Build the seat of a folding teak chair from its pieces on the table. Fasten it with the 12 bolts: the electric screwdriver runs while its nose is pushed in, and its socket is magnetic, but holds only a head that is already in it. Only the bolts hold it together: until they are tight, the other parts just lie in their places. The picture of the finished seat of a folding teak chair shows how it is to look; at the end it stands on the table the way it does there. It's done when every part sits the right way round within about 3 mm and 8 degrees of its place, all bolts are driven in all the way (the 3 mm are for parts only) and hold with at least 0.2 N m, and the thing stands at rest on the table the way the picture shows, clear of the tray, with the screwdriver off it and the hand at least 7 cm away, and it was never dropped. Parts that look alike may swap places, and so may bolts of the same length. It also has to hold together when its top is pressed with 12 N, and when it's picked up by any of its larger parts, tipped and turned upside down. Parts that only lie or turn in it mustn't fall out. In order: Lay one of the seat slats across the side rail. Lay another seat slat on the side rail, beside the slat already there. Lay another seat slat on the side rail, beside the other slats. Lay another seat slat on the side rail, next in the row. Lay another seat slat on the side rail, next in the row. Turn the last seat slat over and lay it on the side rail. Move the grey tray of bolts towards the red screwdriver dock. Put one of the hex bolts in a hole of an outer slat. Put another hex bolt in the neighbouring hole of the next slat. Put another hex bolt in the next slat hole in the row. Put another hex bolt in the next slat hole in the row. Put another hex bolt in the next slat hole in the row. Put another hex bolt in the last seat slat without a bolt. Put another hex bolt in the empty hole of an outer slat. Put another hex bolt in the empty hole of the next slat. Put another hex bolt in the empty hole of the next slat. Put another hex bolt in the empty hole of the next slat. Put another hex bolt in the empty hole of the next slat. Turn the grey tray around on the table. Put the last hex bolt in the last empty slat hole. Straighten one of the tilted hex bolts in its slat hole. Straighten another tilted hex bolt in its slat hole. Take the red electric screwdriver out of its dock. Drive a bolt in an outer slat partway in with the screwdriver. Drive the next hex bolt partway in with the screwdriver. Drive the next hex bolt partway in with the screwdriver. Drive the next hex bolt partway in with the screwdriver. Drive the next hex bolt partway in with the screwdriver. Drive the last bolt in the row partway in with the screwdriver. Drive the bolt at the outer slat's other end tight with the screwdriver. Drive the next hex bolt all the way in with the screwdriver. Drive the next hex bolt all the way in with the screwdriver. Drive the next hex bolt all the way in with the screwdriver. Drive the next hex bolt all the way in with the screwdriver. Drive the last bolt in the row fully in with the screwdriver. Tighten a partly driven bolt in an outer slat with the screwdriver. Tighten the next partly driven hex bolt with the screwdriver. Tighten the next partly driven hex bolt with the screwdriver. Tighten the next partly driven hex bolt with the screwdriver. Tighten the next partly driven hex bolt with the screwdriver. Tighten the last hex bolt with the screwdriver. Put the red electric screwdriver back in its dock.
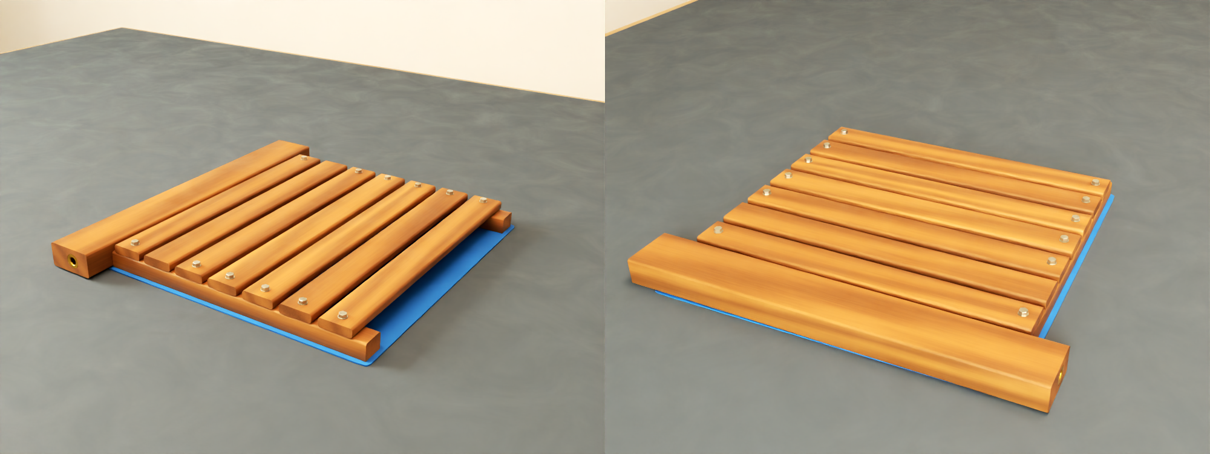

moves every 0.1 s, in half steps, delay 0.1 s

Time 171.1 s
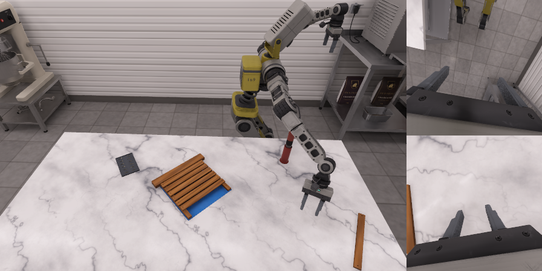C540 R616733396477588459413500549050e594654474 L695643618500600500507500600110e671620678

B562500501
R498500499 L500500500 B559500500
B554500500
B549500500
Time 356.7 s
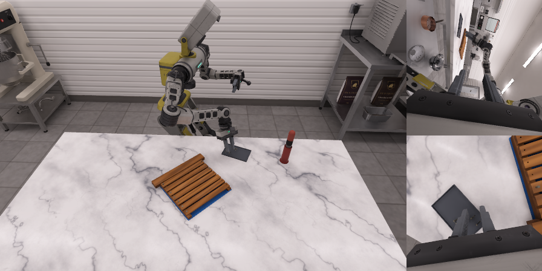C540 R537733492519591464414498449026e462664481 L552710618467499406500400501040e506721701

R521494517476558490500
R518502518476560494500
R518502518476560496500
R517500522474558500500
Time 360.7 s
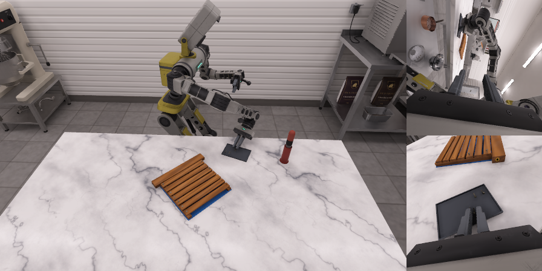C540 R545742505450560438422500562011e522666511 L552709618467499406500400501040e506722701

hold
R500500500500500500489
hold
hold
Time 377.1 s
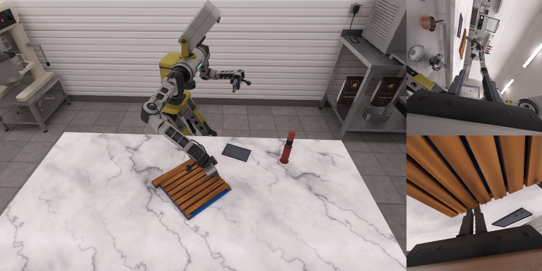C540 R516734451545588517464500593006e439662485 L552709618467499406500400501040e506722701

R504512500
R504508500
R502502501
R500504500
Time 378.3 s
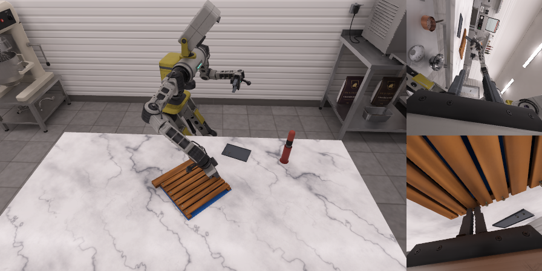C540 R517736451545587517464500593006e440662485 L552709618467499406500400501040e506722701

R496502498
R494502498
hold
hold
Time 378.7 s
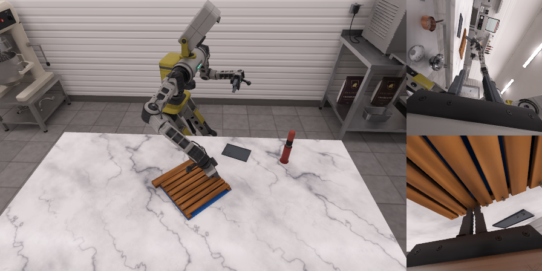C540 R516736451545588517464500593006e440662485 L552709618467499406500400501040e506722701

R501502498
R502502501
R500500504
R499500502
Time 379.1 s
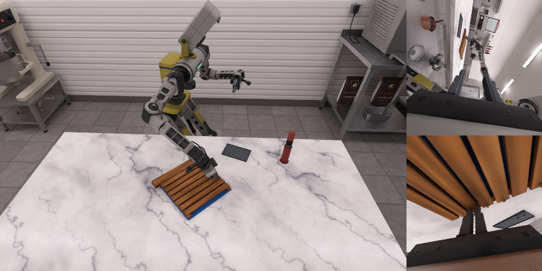C540 R516737451545588517464500593006e440662485 L552709618467499406500400501040e506722701

R501502498
hold
hold
hold
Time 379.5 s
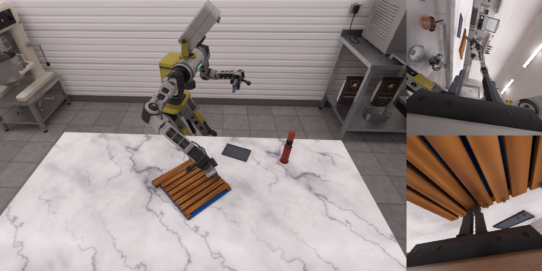C540 R516737451545588517464500593006e440662485 L552709618467499406500400501040e506722701

hold
hold
hold
hold
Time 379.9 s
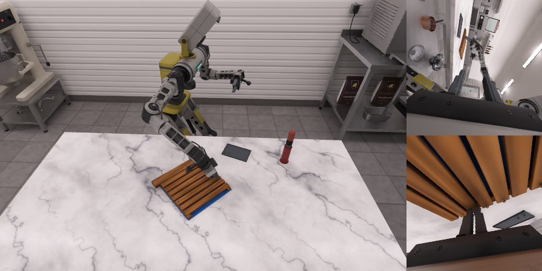C540 R516737451545588517464500593006e440662485 L552709618467499406500400501040e506722701

hold
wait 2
R498498499
hold
hold
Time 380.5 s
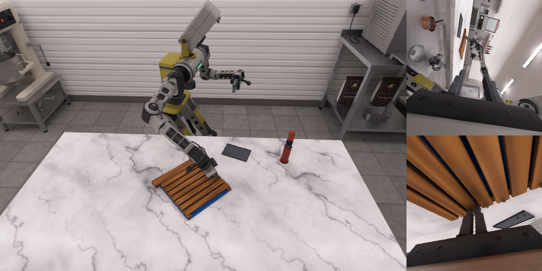C540 R516737451545588517464500593006e440662485 L552709618467499406500400501040e506722701

R500498500500500500514
R500500500500500500507
R499500502
hold
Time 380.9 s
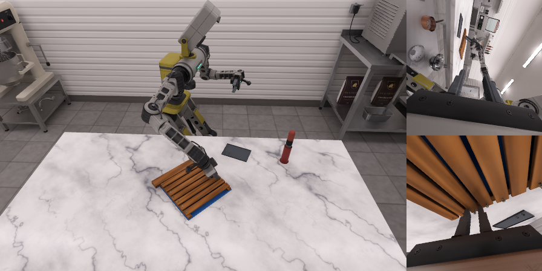C540 R516737451545588517464500593013e440662485 L552709618467499406500400501040e506722701

R500494500
R500478500
R504468512497494507505
R511476537487486525500
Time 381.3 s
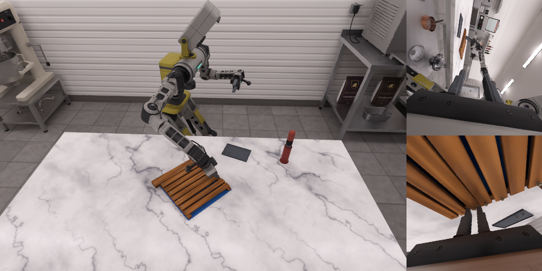C540 R516735451545588517464500593013e439662485 L552709618467499406500400501040e506722701

R519490553479478539509
R522500561473472545500
R521506563469472548500
R524506562467472547500e584482485
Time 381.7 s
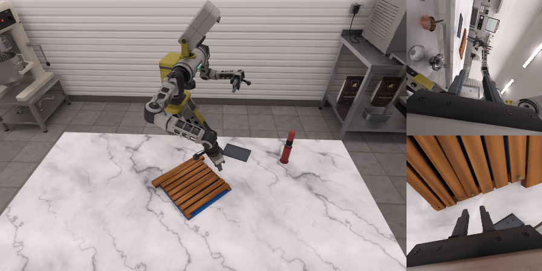C540 R519732461519598509450502586025e444661483 L552709618467499406500400501040e506722701

R526504563466472546500 Le500500500
R528504564462470545500e614476497
R528504564461470542500 Le502506501
R530500562458472539500e632480520
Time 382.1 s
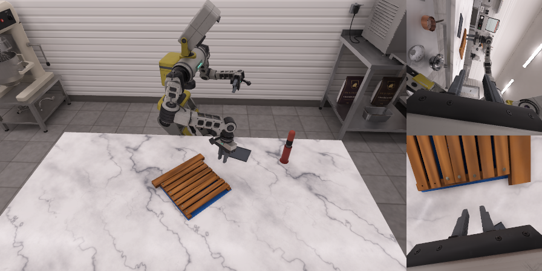C540 R525733475484597482431502573025e465658481 L552709618467499406500400501040e506721701

R530502562456472538500 Le503510503
R536496565456472534500e640492554
R529502560456474532500 Le502506501
R527502546464478524500
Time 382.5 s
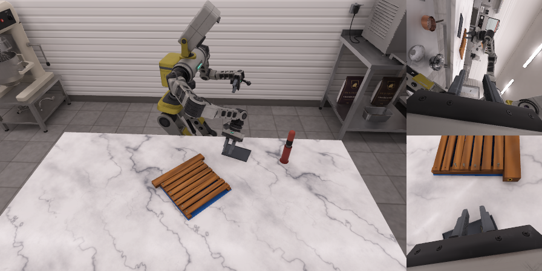C540 R532733489466578447417501555025e494656488 L552710618467499406500400501040e506723701

R516516535476484516500
R509528519488492508500
R506526507
R502514501
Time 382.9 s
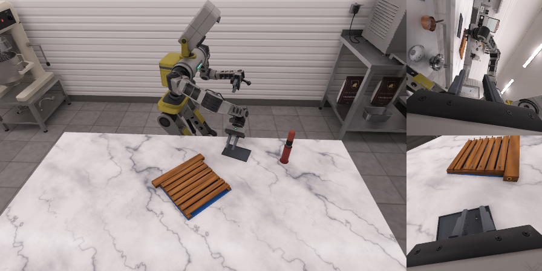C540 R536736497465560428410500544025e511659499 L552709618467499406500400501040e506722701

hold
hold
hold
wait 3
R500504500500502500486
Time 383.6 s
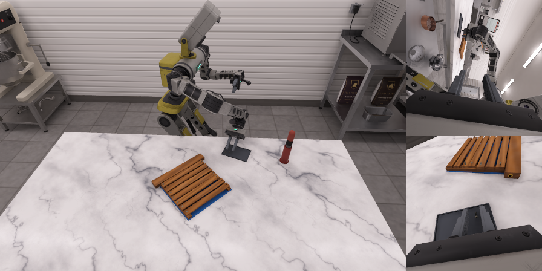C540 R536738497465560428410500544025e512660500 L552709618467499406500400501040e506722701

R500514500
R499520502500502500500
R497518501
R499512502
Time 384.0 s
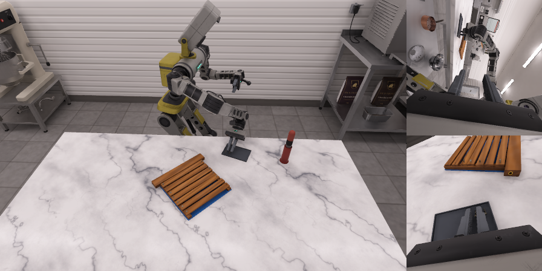C540 R536740497464560429411500545011e512662500 L552709618467499406500400501040e506722701

hold
R500502500
R500502500502500501488
hold
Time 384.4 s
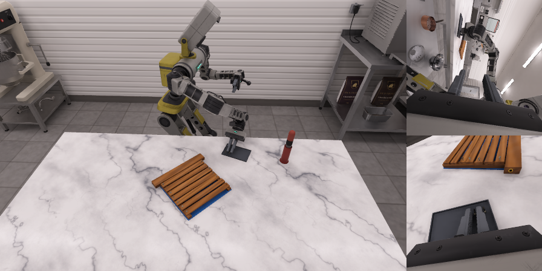C540 R536742497464560429411500546011e513663501 L552709618467499406500400501040e506722701

hold
hold
R498502499
hold
hold
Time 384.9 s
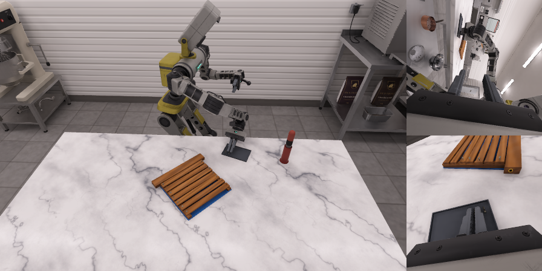C540 R536742497464561429411500546006e513663501 L552709618467499406500400501040e506722701

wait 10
R498496499
R499478497
R499460493503504497500
R493452480513510490500
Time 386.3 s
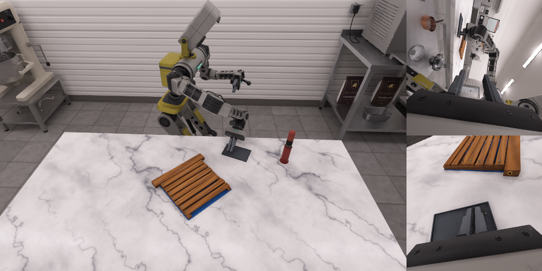C540 R536738497464561430411500546006e512662500 L552709618467499406500400501040e506722701

R486460462524516484500
R478480443537522474500
R475498431545526469500
R475504425547528465500
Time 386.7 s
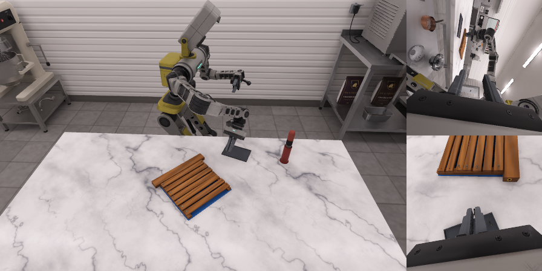C540 R532732487466580450419502558006e496655489 L552709618467499406500400501040e506722701

R478502424545530460500
R479498426542530457500
R478498428540528456500
R480496429536528454500
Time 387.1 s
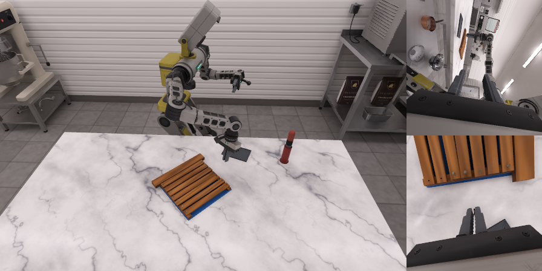C540 R527732471487598487434502575006e468657481 L552709618467499406500400501040e506722701

R481496425534528454500
R482492423531528450500
R484492424529528451500
R485498433525526456500
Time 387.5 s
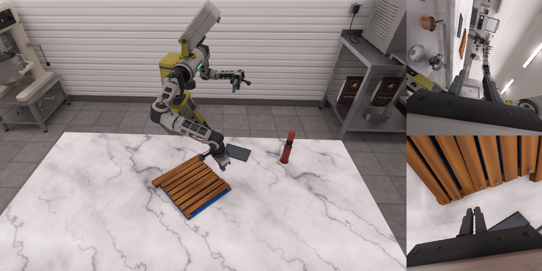C540 R523730454524596512453501588006e450660482 L552709618467499406500400501040e506722701

R489508448516520466500
R493520471508510482500
R496524490502504494500
R501514498
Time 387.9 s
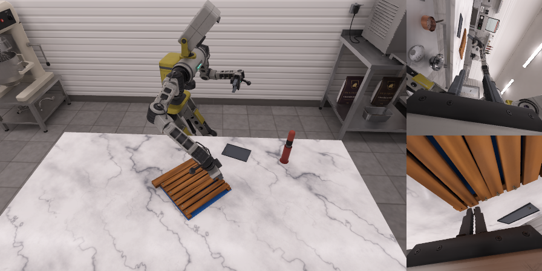C540 R521733445545588517464500593006e446662483 L552709618467499406500400501040e506722701

hold
hold
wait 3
R498506499
R496512498
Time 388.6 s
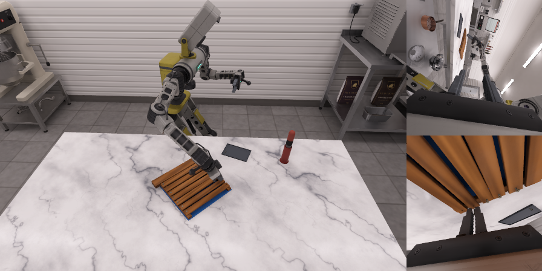C540 R521734445545588517464500593006e447662483 L552709618467499406500400501040e506722701

R498514499
R504512502
R506506500
R504504502
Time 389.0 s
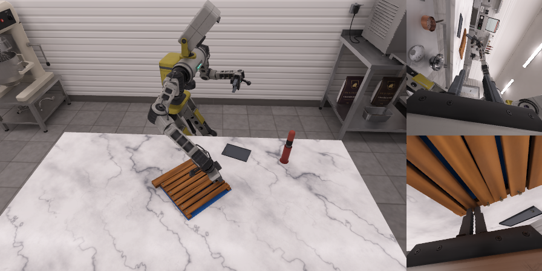C540 R521736444545587517465500593006e448662482 L552709618467499406500400501040e506722701

R500500500
R496500500
hold
R498502499
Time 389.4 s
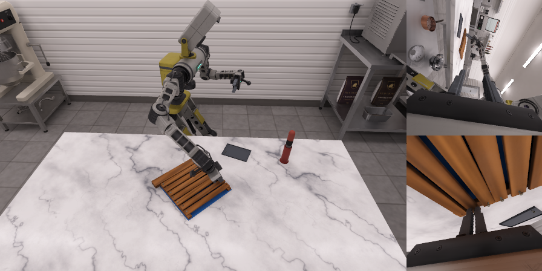C540 R521737445545588517464500593006e448662482 L552709618467499406500400501040e506722701

hold
hold
hold
hold
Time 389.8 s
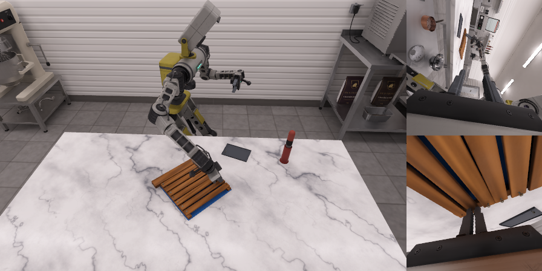C540 R521737445545588517464500593006e448662482 L552709618467499406500400501040e506722701

hold
hold
hold
hold
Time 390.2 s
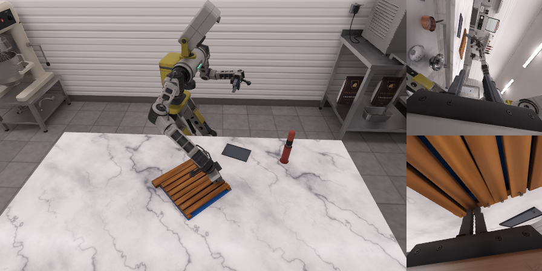C540 R521737445545588517464500593006e448662482 L552709618467499406500400501040e506722701

hold
hold
hold
hold
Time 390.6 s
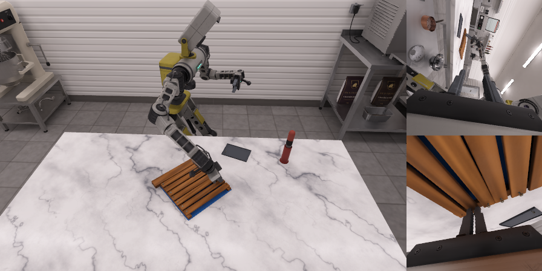C540 R521737445545588517464500593006e448662482 L552709618467499406500400501040e506722701

hold
hold
hold
hold
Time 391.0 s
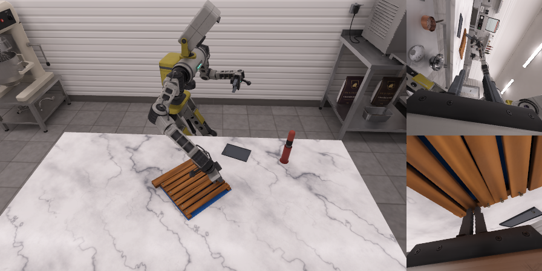C540 R521737445545588517464500593006e448662482 L552709618467499406500400501040e506722701

hold
hold
hold
hold
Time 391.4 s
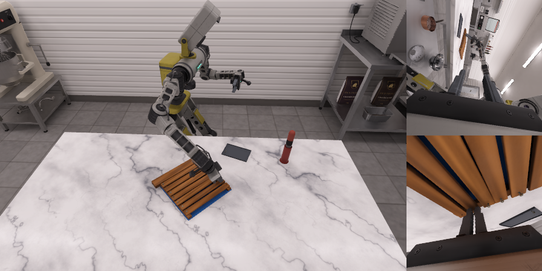C540 R521737445545588517464500593006e448662482 L552709618467499406500400501040e506722701

hold
hold
hold
hold
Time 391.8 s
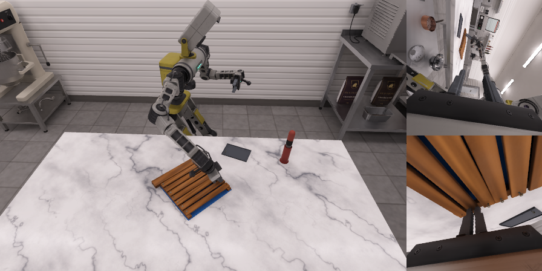C540 R521737445545588517464500593006e448662482 L552709618467499406500400501040e506722701

hold
hold
hold
hold
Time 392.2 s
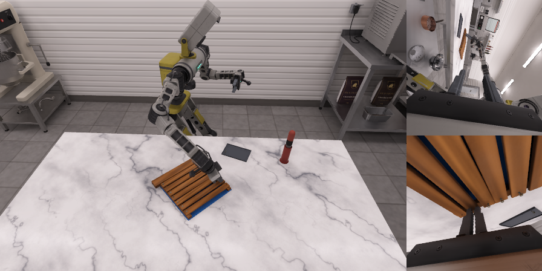C540 R521737445545588517464500593006e448662482 L552709618467499406500400501040e506722701

R500500500500500500515
R500500500500500500509
hold
hold
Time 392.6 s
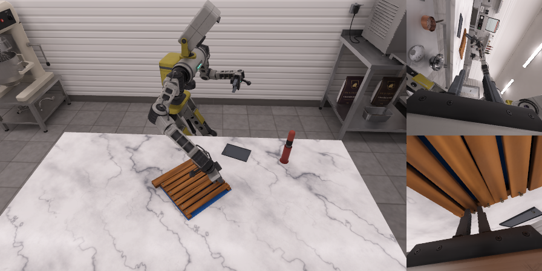C540 R521737445545588517464500593015e448662482 L552709618467499406500400501040e506722701

R500498500
R499484502500498500500
R500468504500496500500
R508468518498480504500
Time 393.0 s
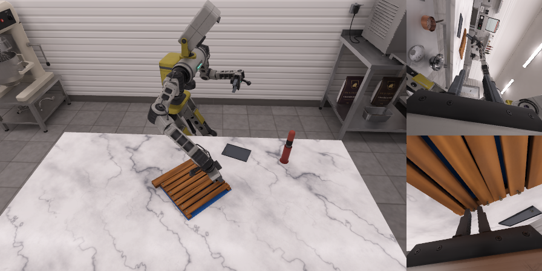C540 R521735445545588518463500593015e448662483 L552709618467499406500400501040e506722701

R513480536495462507500
R518494546492448508500
R517502553492442510517
R518506555492440510500
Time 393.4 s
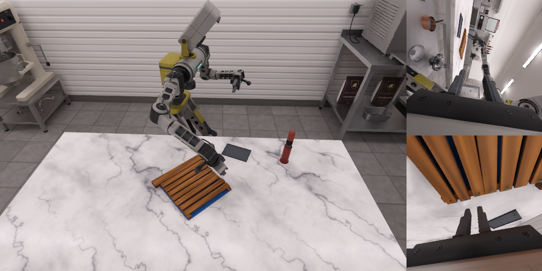C540 R524731453534590526437501577015e450661482 L552709618467499406500400501040e506722701

R519506553490440509540e541490495
R521506550490440509532 Le500500500
R521506550489440506537e539492499
R521506550488440504500 Le502506501
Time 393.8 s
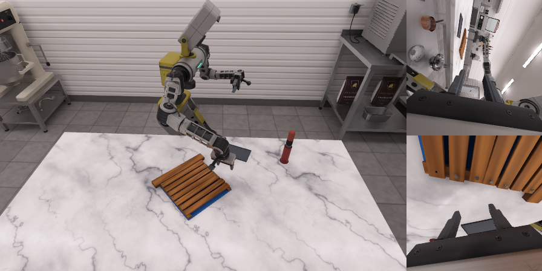C540 R528733464514594530409501541078e458660481 L552710618467499406500400501040e506722701

R523506549488440502517e535490499
R522506546488442504500 Le501508503
R522502546487442499500e532486502
R520506545487440499500 Le502506501
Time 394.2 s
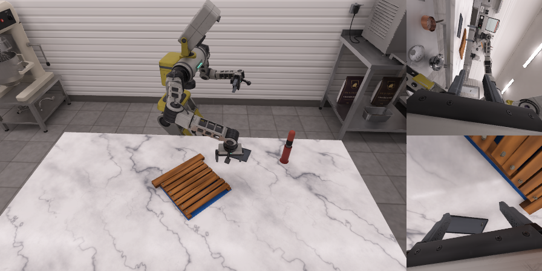C540 R533734475500597524400501496110e466659481 L552710618467499406500400501040e506722701

R524504547486440496500e529488503
R524510547487442495500 Le501508503
R527504544490440494500e529490503
R525508545490440494500 Le502506501
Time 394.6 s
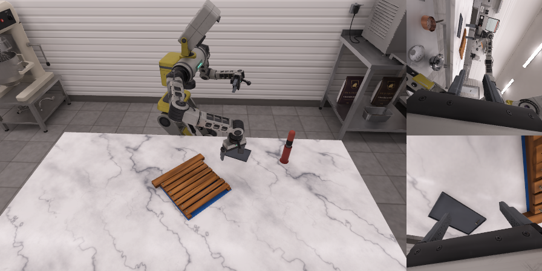C540 R538735485494599512413501451110e472658482 L552710618467499406500400501040e506722701

R528504546490442492500e526492504
R525504543490444492500 Le501506503
R527500539493448491500e524490506
R517504531496462494500 Le502508501
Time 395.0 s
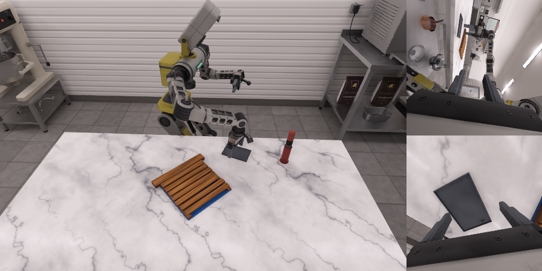C540 R544736495497600502443500418110e478657483 L552710618467499406500400501040e506721701

R513500521498474495500
R506502511499486497500
hold
hold
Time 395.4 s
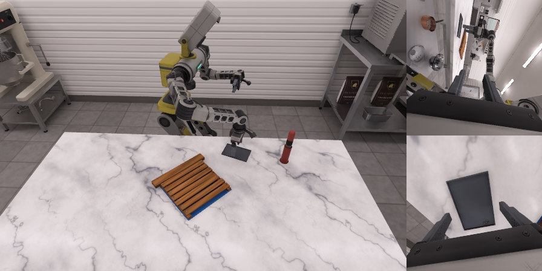C540 R546736499500600500458500409110e480657483 L552709618467499406500400501040e506723701

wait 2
R498502499
R498512499e506496502
R500524500 Le500500500
R502526501
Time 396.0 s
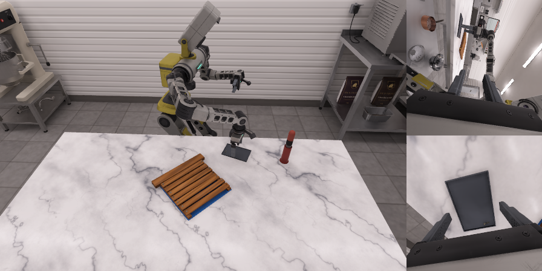C540 R546738499500600500457500410110e480657483 L552710618467499406500400501040e506723701

R498524499
R498520499
R500516500
R502510501
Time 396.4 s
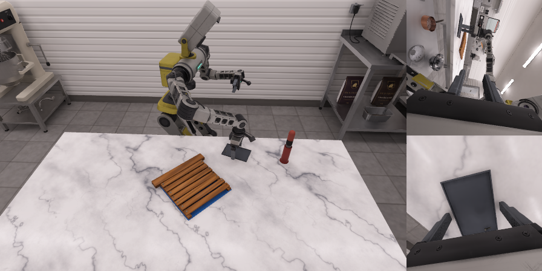C540 R546743499500600500457500410110e482658484 L552709618467499406500400501040e506722701

hold
R500500500
R500500500500500500490
hold
hold
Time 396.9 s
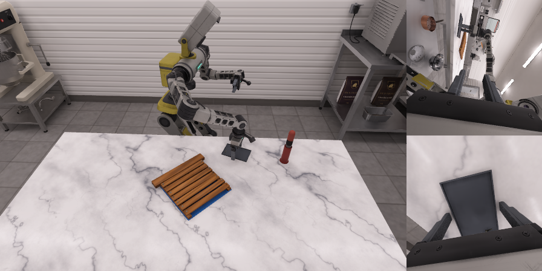C540 R546744499500600500457500410099e483658484 L552709618467499406500400501040e506722701

hold
R500500500500500500460
R500500500500500500460
R498500499500500500490
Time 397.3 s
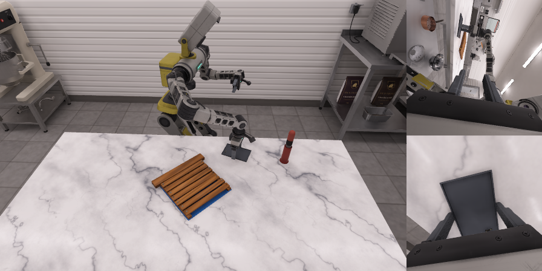C540 R546744499500600500457500410096e483658484 L552709618467499406500400501040e506722701

R498500499500500500490
R498500499500500500490
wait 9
R498494499
R498482499
R500474500500494500500
R506474502498486499500
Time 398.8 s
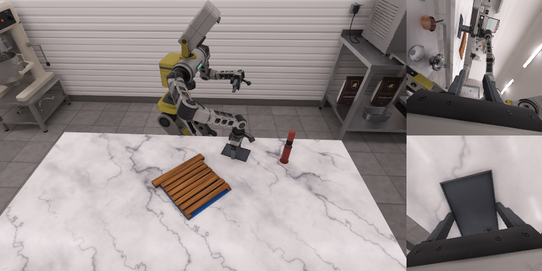C540 R546743498499600501458500409096e482658484 L552709618467499406500400501040e506723701

R502478501498476499500
R502486501501470498500
R500492500501466498500
R500496500500460500500
